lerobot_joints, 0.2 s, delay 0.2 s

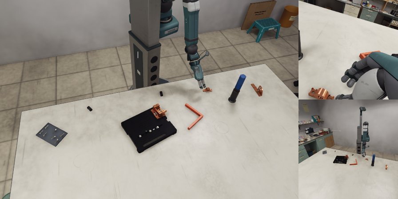R joints 99 42 122 -25 37, 6 -531 69, 33 -23 -92, -61 -79 -2, 26, tips 15 26 125, 24 67 126, 6 67 125. Torso joints 636. Base. Camera -807 -1145 1047, 36 54 -76, 84 -55 0
{"j1.pos": 99.2, "j2.pos": 42.0, "j3.pos": 121.7, "j4.pos": -25.5, "j5.pos": 36.6, "grip.pos": 27, "thumb_x.pos": 15.1, "thumb_y.pos": 26.3, "thumb_z.pos": 124.5, "index_x.pos": 23.6, "index_y.pos": 67.3, "index_z.pos": 125.7, "middle_x.pos": 6.3, "middle_y.pos": 67.4, "middle_z.pos": 125.0, "t1.pos": 635.9, "forward.pos": 0.0, "left.pos": 0.0, "turn_left.pos": 0.0}

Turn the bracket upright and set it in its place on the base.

{"j1.pos": 98.3, "j2.pos": 42.7, "j3.pos": 122.5, "j4.pos": -26.6, "j5.pos": 35.3, "grip.pos": 27, "thumb_x.pos": 15.2, "thumb_y.pos": 26.4, "thumb_z.pos": 124.5, "index_x.pos": 23.7, "index_y.pos": 67.8, "index_z.pos": 125.0, "middle_x.pos": 6.3, "middle_y.pos": 67.5, "middle_z.pos": 124.9, "t1.pos": 636.0, "forward.pos": 0.1, "left.pos": 0.0, "turn_left.pos": 0.0}
